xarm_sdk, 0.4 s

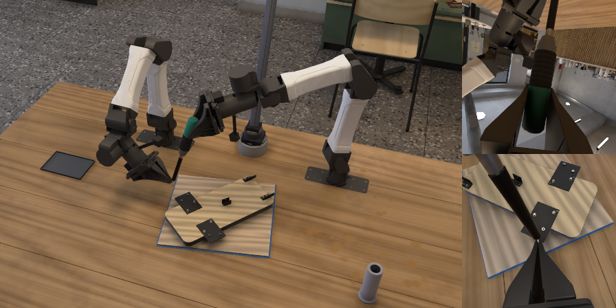R 327 -162 90, 11 70 -71, 99 -6 9, 1. L 297 -98 260, 55 -80 -24, 82 57 -1, 30. Camera 1355 363 1150, -73 -24 -64, -32 95 1
right.set_servo_cartesian([326.9, -162.4, 90.4, 172.7, -44.6, 91.6])
right.set_gripper_position(17)
left.set_servo_cartesian([296.8, -98.1, 260.1, -176.5, 76.2, 128.0])
left.set_gripper_position(336)

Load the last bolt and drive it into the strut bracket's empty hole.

right.set_servo_cartesian([324.3, -162.8, 91.8, 169.9, -46.6, 83.6])
right.set_gripper_position(0)
left.set_servo_cartesian([295.3, -97.6, 261.5, -162.6, 75.7, 151.3])
left.set_gripper_position(222)
